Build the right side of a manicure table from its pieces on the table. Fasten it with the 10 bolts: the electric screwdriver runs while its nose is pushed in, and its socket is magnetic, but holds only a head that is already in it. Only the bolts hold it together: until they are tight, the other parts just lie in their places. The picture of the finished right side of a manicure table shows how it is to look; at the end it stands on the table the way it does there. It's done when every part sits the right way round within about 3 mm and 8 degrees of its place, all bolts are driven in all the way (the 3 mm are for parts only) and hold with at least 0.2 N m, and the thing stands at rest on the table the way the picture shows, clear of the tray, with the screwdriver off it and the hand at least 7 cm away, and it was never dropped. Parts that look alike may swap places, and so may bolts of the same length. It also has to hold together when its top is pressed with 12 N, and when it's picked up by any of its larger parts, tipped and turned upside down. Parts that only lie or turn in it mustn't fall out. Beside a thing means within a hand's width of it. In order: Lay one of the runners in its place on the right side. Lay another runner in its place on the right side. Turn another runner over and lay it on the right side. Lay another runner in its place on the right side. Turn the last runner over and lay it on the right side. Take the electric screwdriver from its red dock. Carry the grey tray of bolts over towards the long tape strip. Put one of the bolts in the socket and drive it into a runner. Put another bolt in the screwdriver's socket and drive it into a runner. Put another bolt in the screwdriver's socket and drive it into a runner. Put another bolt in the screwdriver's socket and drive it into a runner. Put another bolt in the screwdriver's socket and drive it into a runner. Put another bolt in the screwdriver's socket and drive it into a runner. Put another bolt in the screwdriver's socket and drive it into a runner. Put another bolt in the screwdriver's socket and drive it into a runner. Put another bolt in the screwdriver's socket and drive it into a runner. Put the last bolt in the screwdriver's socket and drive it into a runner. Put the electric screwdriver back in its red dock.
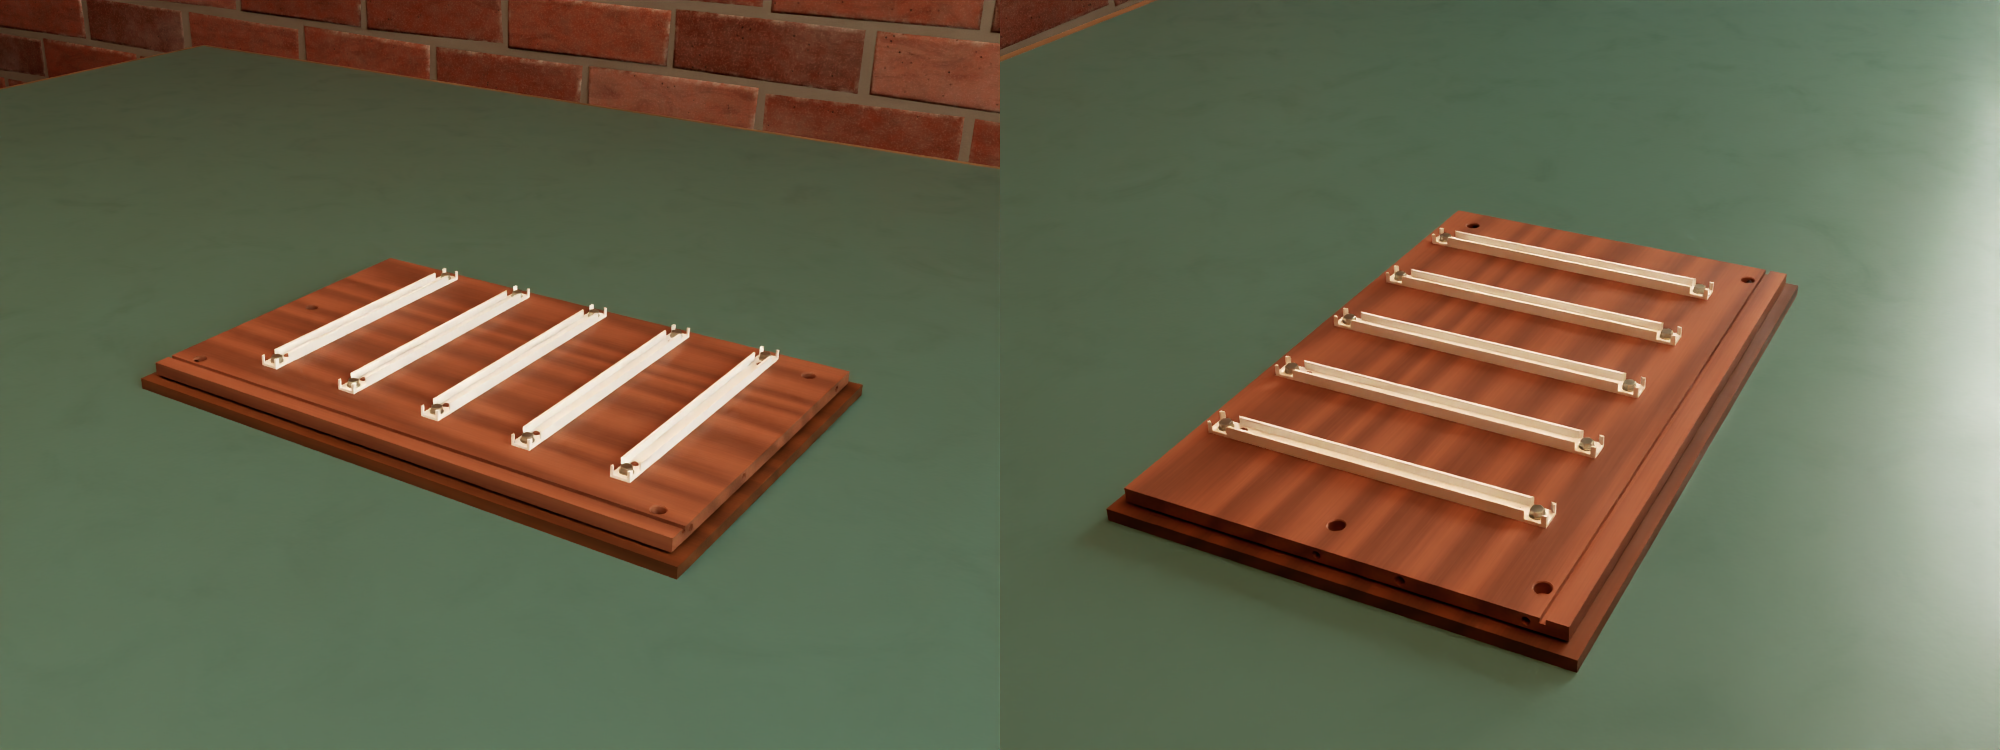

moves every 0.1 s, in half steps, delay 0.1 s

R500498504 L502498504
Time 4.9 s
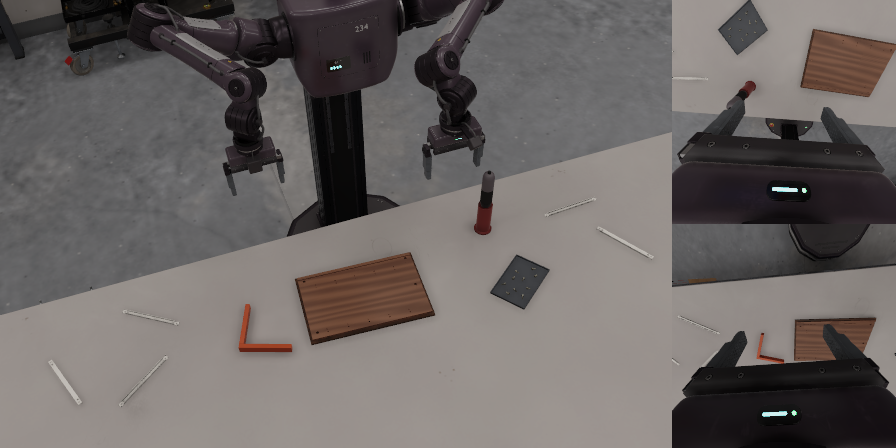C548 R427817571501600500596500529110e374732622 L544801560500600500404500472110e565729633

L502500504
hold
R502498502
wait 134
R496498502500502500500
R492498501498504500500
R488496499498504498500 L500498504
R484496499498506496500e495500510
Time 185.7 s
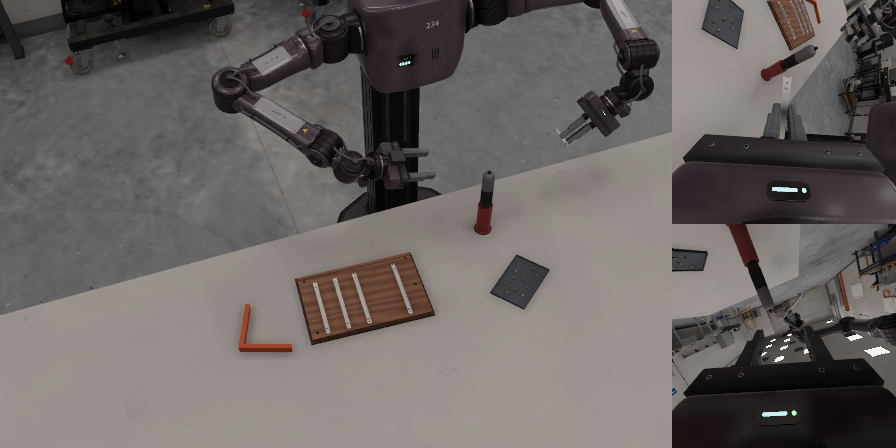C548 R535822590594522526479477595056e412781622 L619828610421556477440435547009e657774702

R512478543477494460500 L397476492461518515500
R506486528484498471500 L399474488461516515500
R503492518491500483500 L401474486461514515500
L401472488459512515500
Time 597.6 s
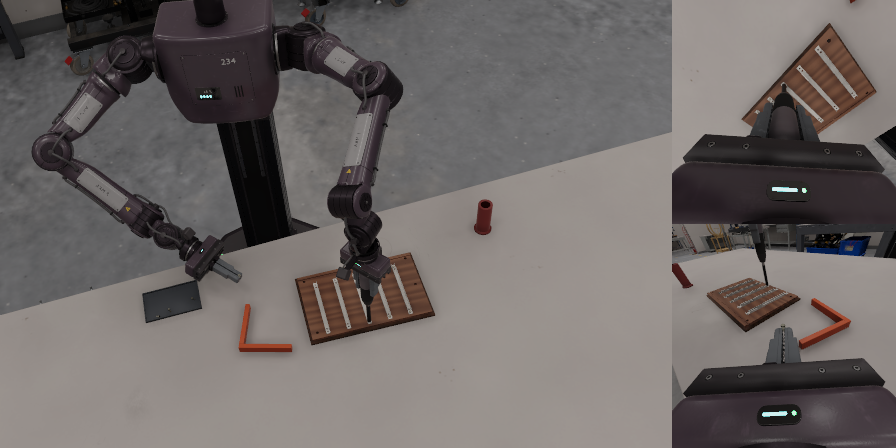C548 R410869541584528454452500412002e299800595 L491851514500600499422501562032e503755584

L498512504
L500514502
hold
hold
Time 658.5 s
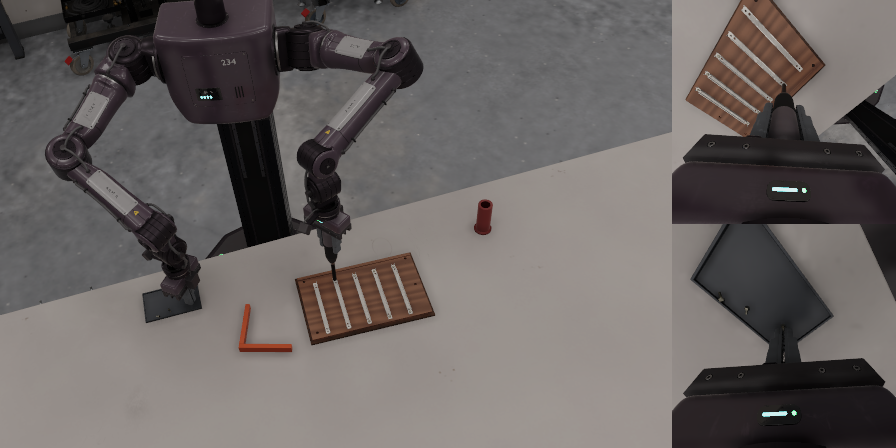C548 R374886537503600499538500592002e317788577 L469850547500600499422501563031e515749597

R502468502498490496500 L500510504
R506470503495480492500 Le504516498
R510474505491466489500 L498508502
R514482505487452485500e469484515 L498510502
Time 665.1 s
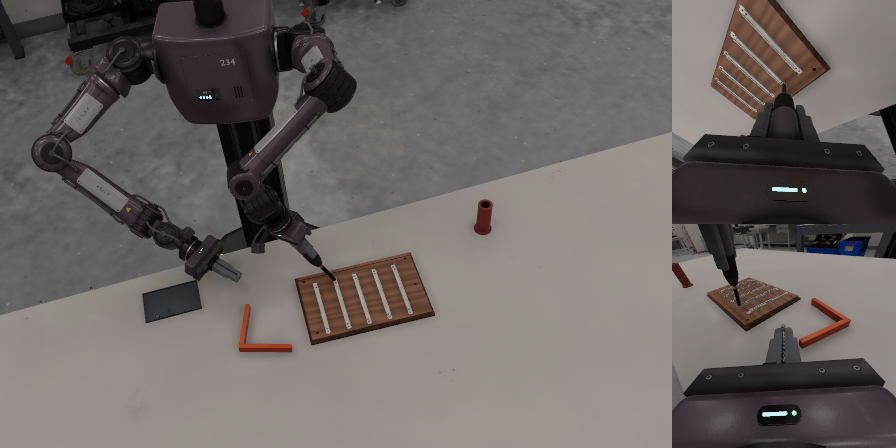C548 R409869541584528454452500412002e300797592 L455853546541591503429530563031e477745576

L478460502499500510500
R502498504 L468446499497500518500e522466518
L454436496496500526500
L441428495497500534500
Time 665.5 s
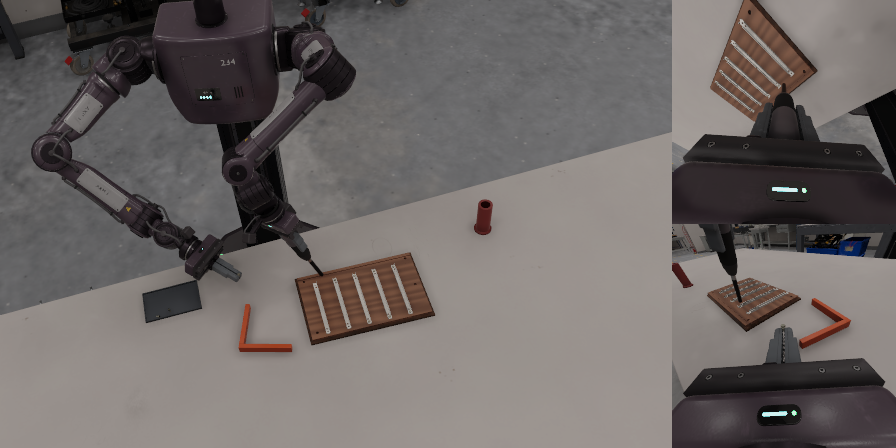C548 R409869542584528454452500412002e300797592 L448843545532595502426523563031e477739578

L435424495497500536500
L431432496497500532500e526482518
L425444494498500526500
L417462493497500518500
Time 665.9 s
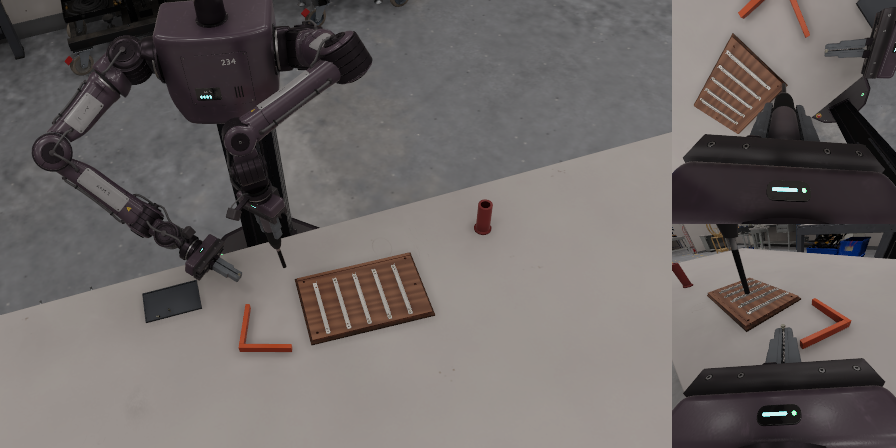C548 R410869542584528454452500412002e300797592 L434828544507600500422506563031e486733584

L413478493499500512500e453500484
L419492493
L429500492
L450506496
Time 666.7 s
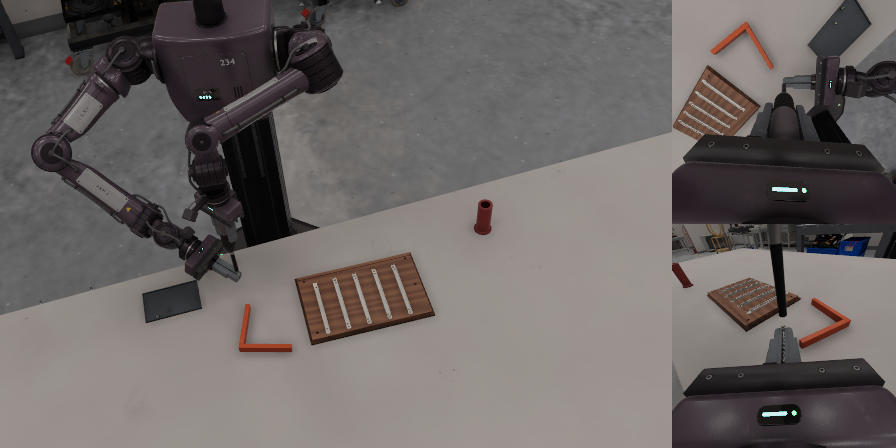C548 R409869541584528454452500412002e300797592 L409827541499600499422500563031e471735579

hold
hold
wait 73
L502498502
L502500504
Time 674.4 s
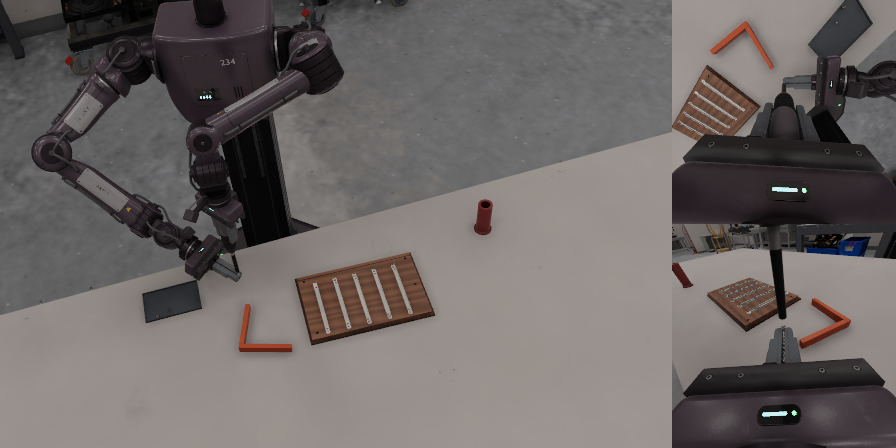C548 R409869542584528454452500412002e300797592 L409828541499600499422500563031e471735578

L502504504
L502504504
L502506502
L502508502
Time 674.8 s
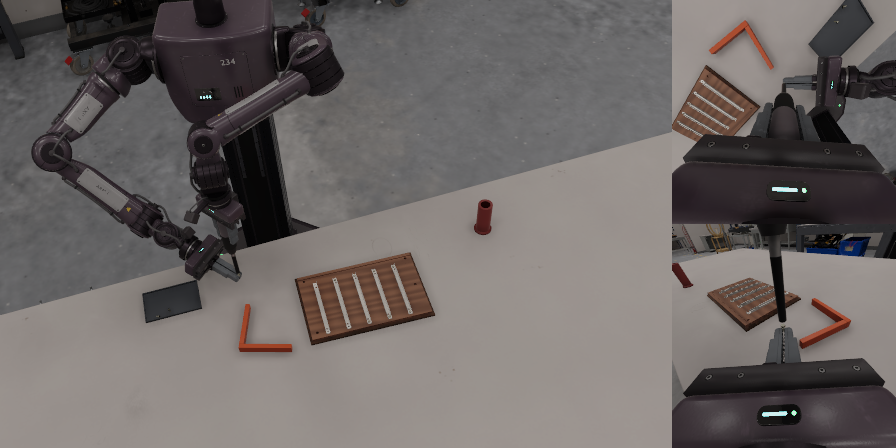C548 R409869542584528454452500412002e300797592 L409829541499600499422500563031e471736578

L502506504
L502504504
hold
hold
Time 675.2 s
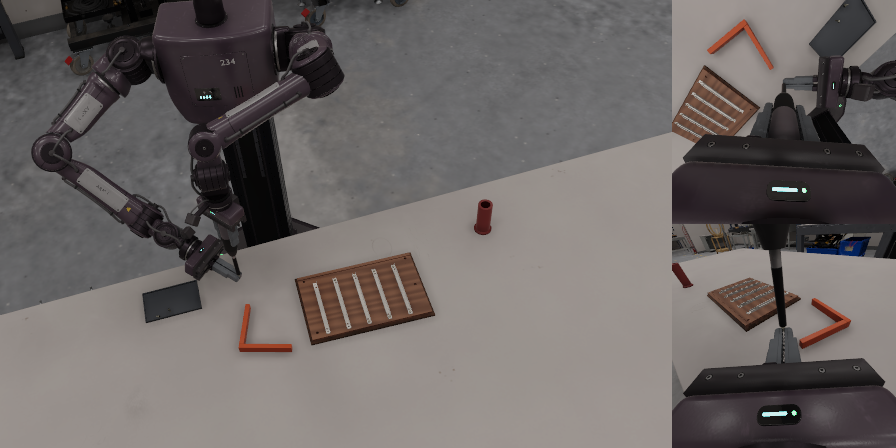C548 R409869542584528454452500412002e300797592 L409831541499600499422500563031e471737577

L500498504
hold
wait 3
L502498502
hold
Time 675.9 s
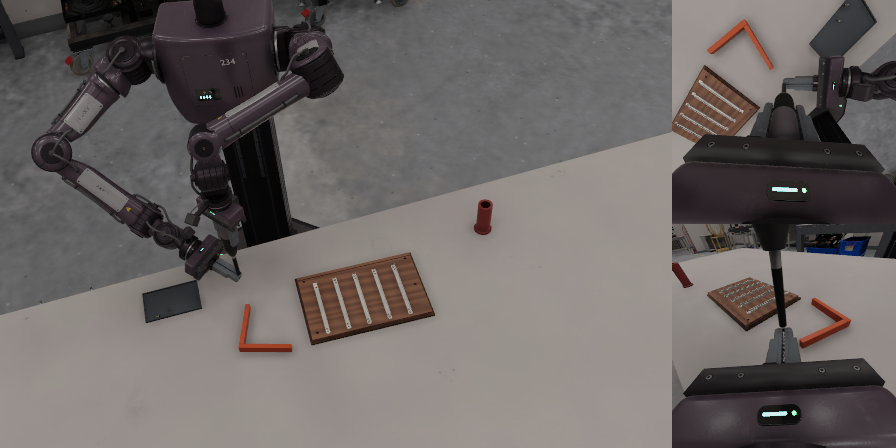C548 R409869542584528454452500412002e300797592 L409831541500600499422500563031e471737577

hold
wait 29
L500496504
hold
hold
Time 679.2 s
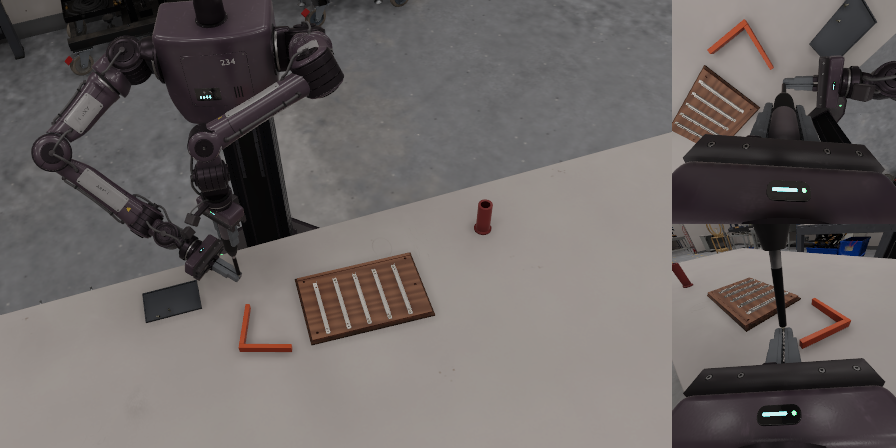C548 R409869542584528454452500412002e300797592 L409831541500600499422500563031e471737577

L502496502
hold
L504498502
L502500502
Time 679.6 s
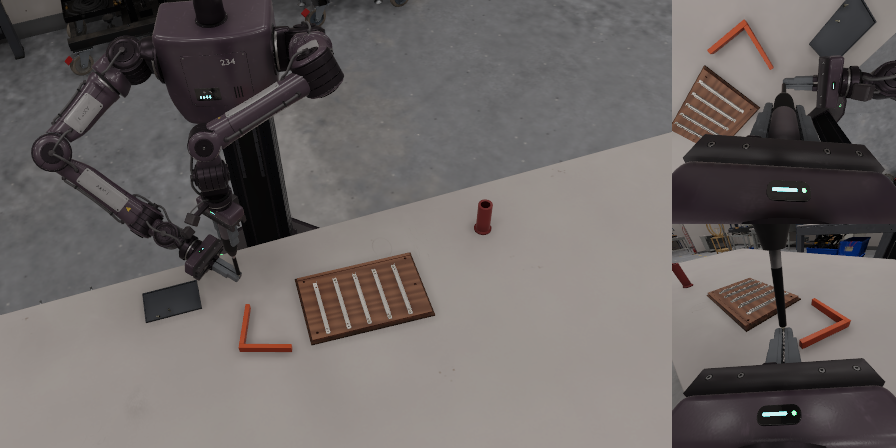C548 R409869541584528454452500412002e300797592 L409831541499600499422500563031e471737577

hold
L500500504498510500500
L502500504498522500500e494492502
L502500504500526500500
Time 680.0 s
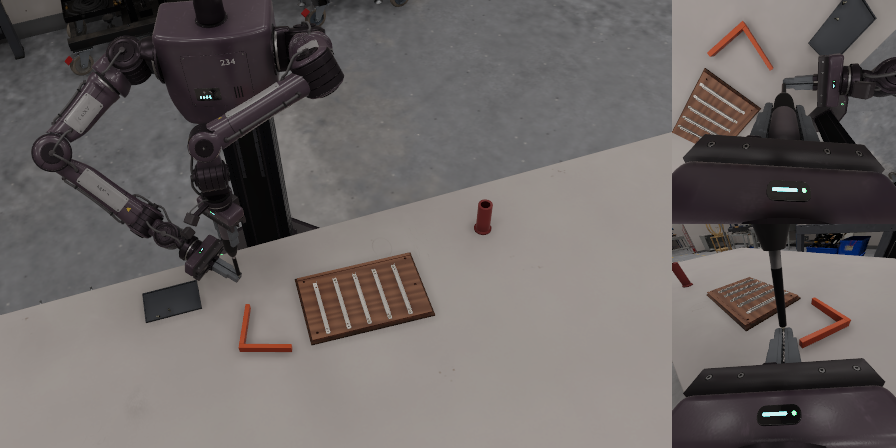C548 R409869542584529454452500412002e300797592 L409832541499600499426500567031e471737577

L502498502500526500500
L500498502500526500500
R500496502 L500498502500526500500
L500500504498528502500
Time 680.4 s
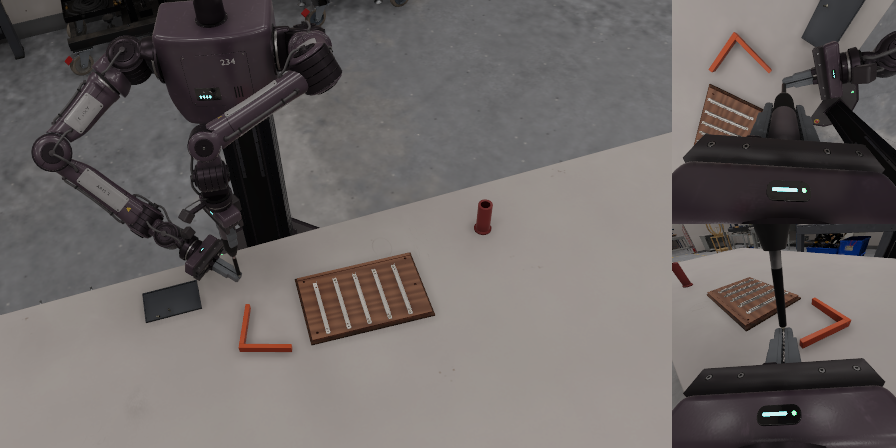C548 R409869542584529454452500412002e300797592 L409832541500600500441500581031e470735578

L502500504498528502500
L502498502500526500500
L502498502500526500500e488492503
L502500504500526500500
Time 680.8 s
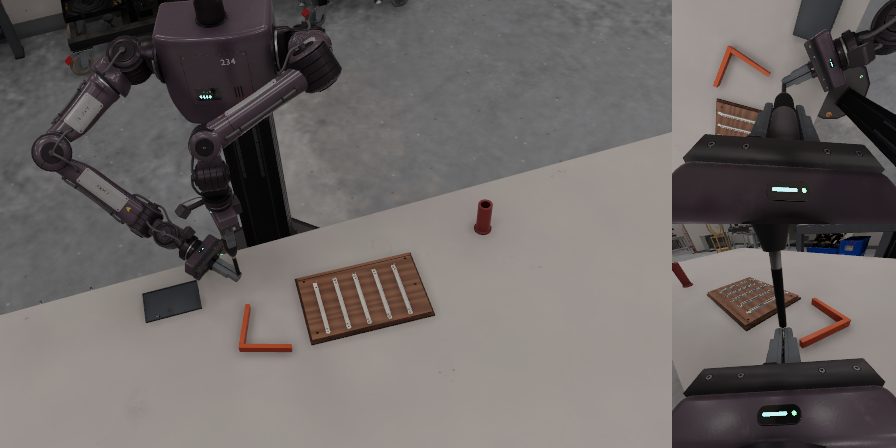C548 R409869542584529454452500412002e300797592 L409832541499600500459500591031e470734579

L500498504500526502500
L502498504500528500500
R502498502 L502498504500528500500
L502498504500526500500
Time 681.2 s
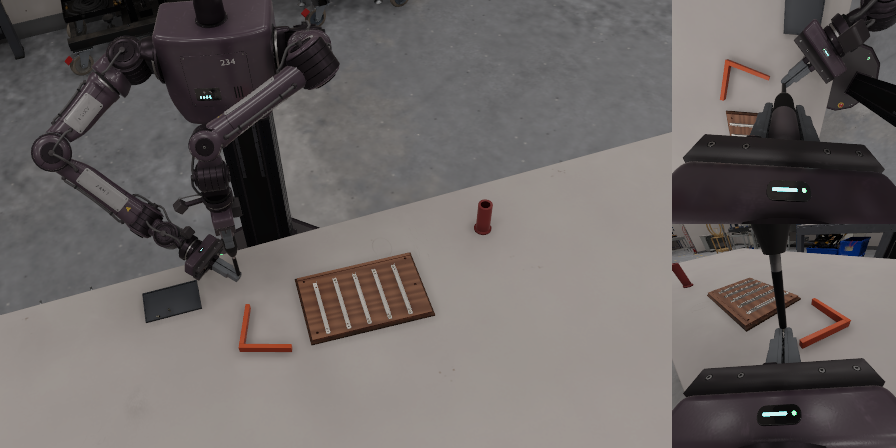C548 R409869542584528454452500412002e300797592 L409832541499600500480500598031e469732580

L502496504500526500500
L502496504500526500500
L502498504500526500500
L502498504500526500500e490492503
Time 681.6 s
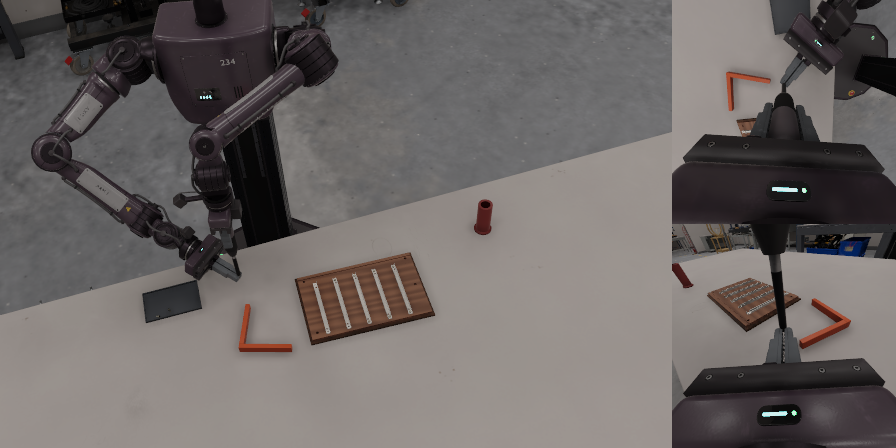C548 R409869542584528454452500412002e300797592 L409832541499600500500500600031e468731580

L502496502500526500500
L500496502500528500500
L500496502500524500500
L502496504500504500500
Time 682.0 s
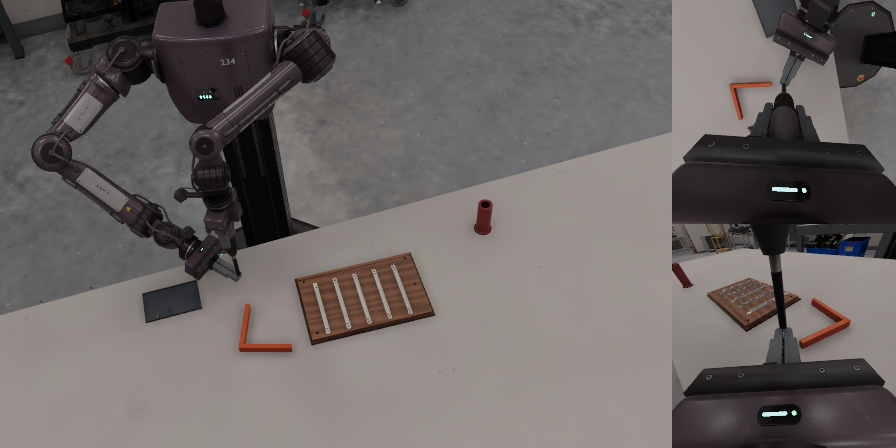C548 R409869541584528454452500412002e300797592 L409832541499600500521500598031e467729581

L502498504500482500500
L502498504500486500500
L504498502500502502500
L502496502500508500500
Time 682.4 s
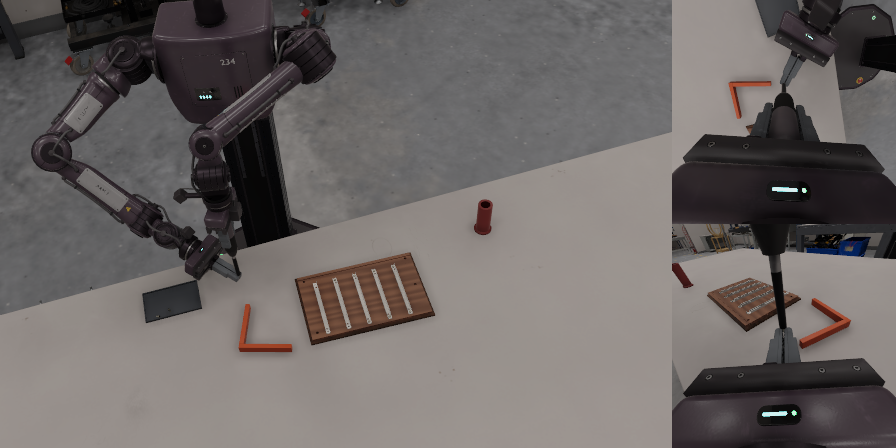C548 R409869542584528454452500412002e300797592 L409832542499600500516501599031e467730581

hold
hold
hold
hold
hold
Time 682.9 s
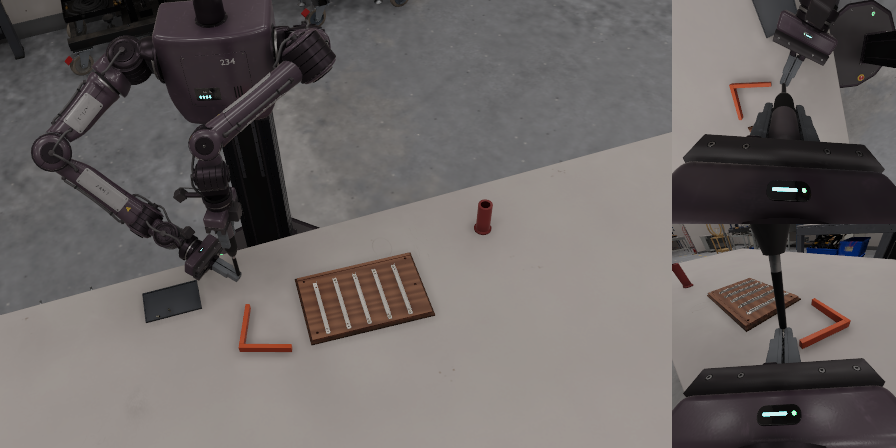C548 R409869541584528454452500412002e300797592 L409832541499600500519500598031e467730581

hold
L502498504
hold
hold
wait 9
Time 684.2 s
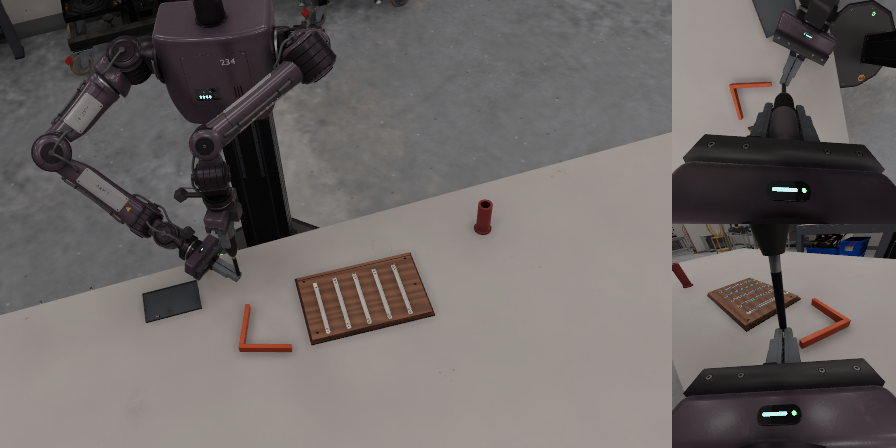C548 R409869542584528454452500412002e300797592 L409832542499600500519501598031e467730581

hold
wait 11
R502500502500500500515
R502500502500500500513
hold
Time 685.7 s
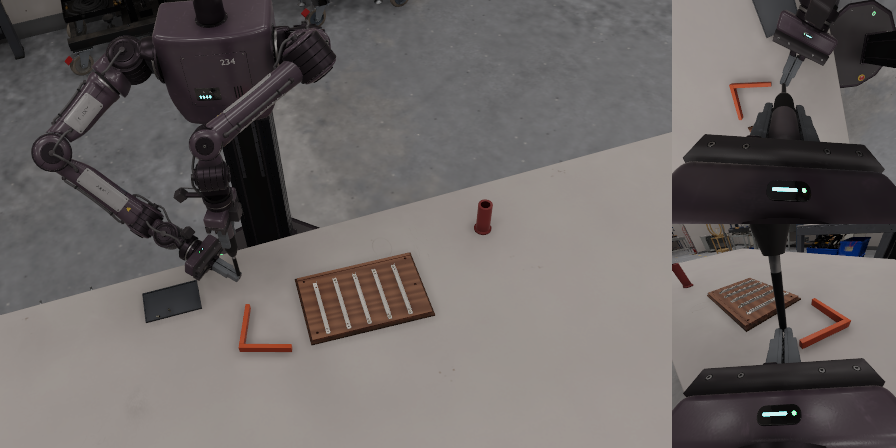C548 R409869541584528454452500412002e300797592 L409832542499600499519501598031e467730581

hold
L502496502
hold
hold
hold
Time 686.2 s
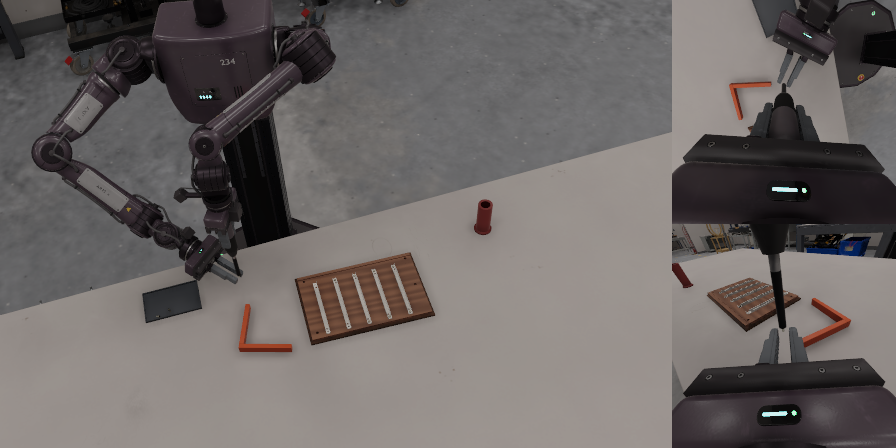C548 R409869541584528454452500412015e300797592 L409832541499600500519500598031e467730581

hold
hold
hold
hold
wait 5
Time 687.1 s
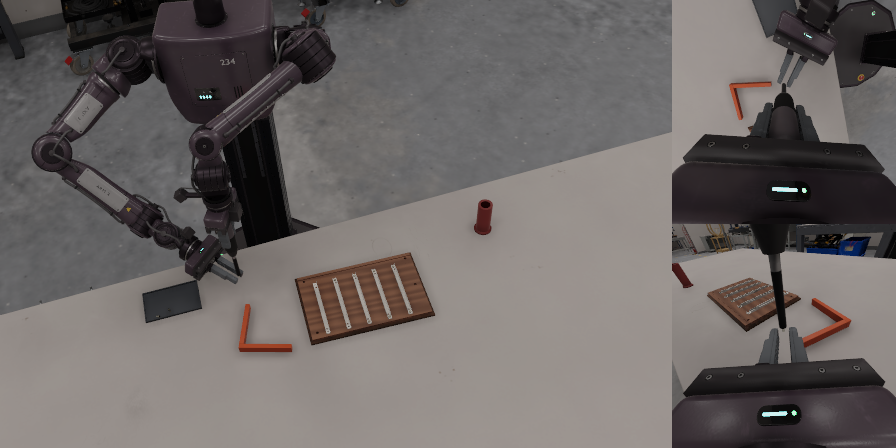C548 R409869541584528454452500412015e300797592 L409832541499600500519500598031e467730581

hold
hold
hold
hold
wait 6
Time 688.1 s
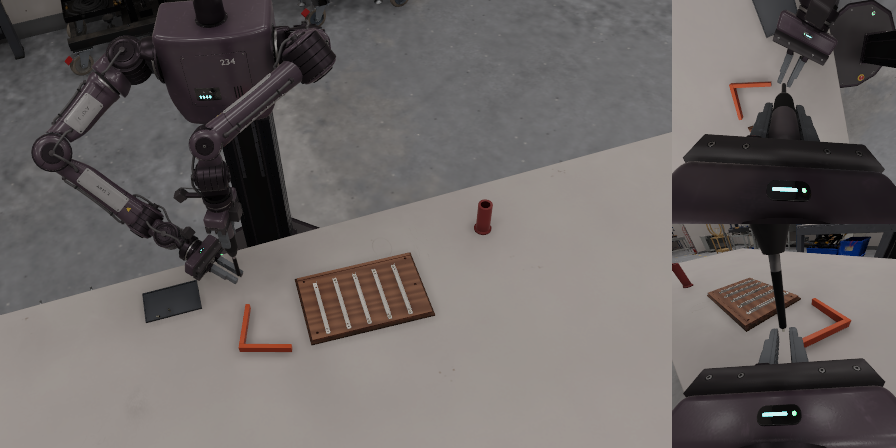C548 R409869541584528454452500412015e300797592 L409832541499600500519500598031e467730581

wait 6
R500498502
R496496504 L502496504
R491494509 L502494504
R483492513 L502490502
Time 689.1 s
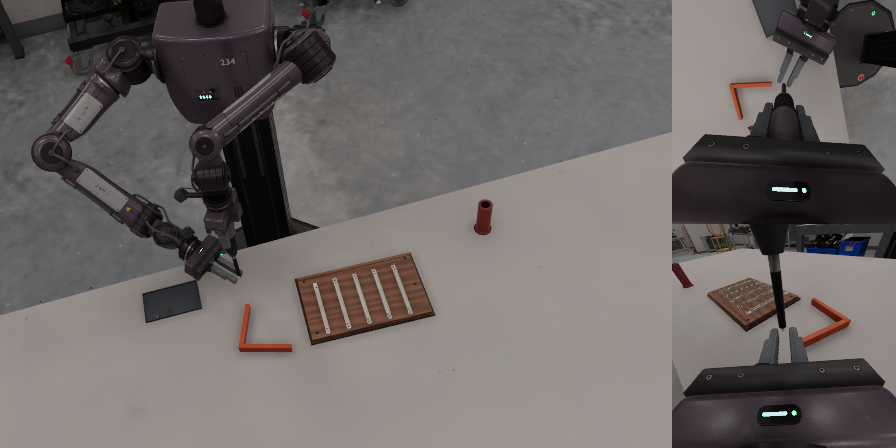C548 R409869542584528454452500412015e300797592 L409832542499600500519500598031e467730581

R475488516 L502490502500498500500
R467488517506502500500 L510492499500492500500
R465490515516504499496 L522494494500484500500
R469494509530508496500 L541500485500472500500e522506500
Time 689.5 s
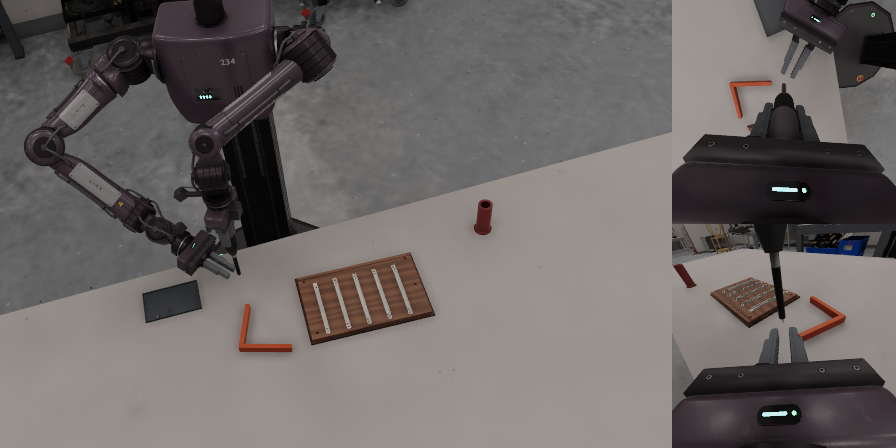C548 R403867545584529454451502413015e295794596 L410831541499600500516500599031e468729581

R474500500544514494500 L560506475500458500500
R477504492554522494505 L578510468500444502500
R479508490562526493500 L587514463500436500500e548522498
R479508490564530493500 L591516462500434500500
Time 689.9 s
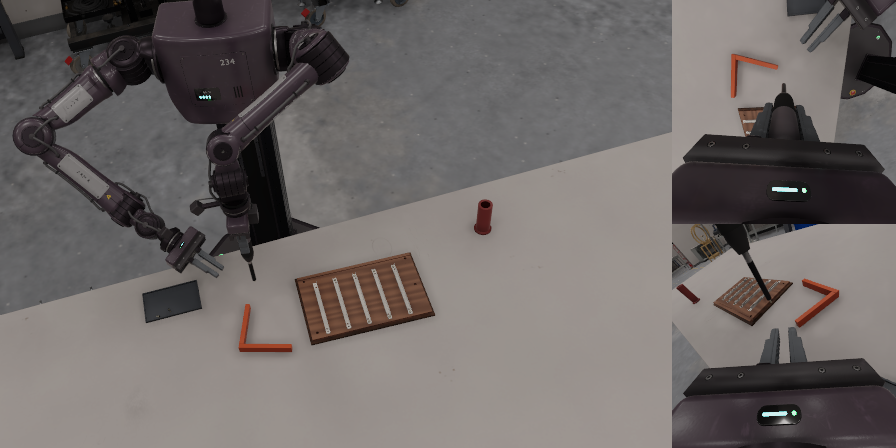C548 R396867545580540456443531424009e290789600 L422832535499600500484500599031e476732581

R477506490564534493500 L591516462498434500500e552540498
R477508490562536495500 L591514464498438500500
R479506488560538495500 L591512464500446500500
R477506490558540495500 L593508460500458500500
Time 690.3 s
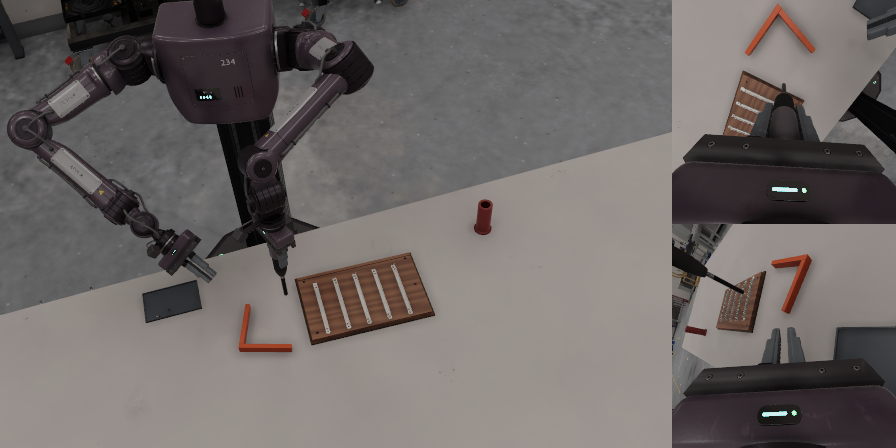C548 R391869542573556460431563464010e288786601 L442836526499600499439500579031e488739582

R475506490556544497500e507486485 L593506460500472500500
R475506490556546499500 L591504464500486500500e520528498
R475508492554548500500 L586504467
R477508492550550500500 L574508472
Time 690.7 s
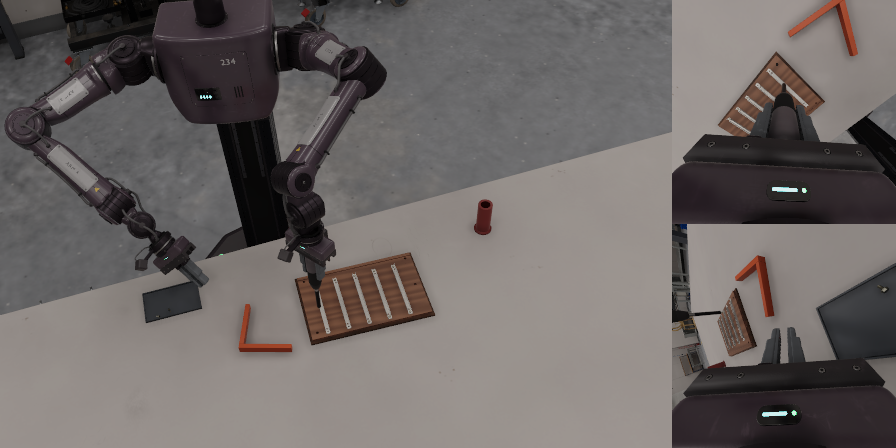C548 R386871539562571466430569517010e288783599 L463839517499600499422500562031e495744583

R477506490548552500500 L560510475
R475506490546556502500 L541514485e495528490
R475506490545558504500 L523516492
R473504490543558505500e526496472 L510514499
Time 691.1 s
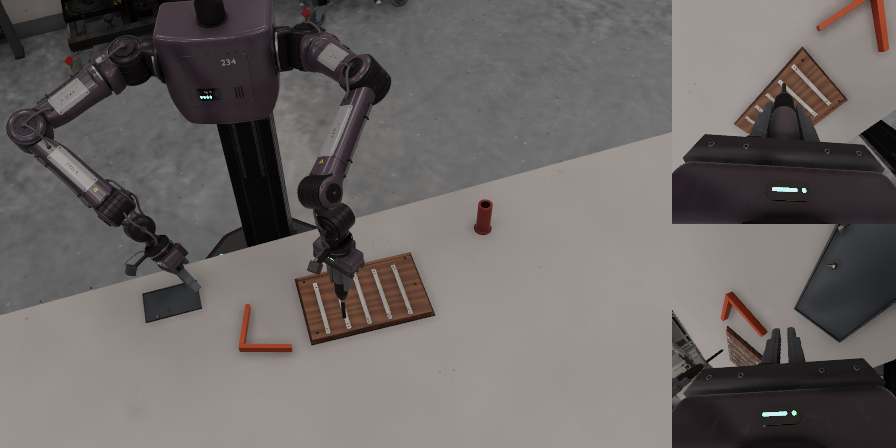C548 R381873536549583473448553567010e291783595 L477842511499600499422500563031e496749582

R475504492541560505500 L502510502
R473506494537562507500 L500510504
R473506494533562509500 L500508504
R473504492531562512500 L498502502
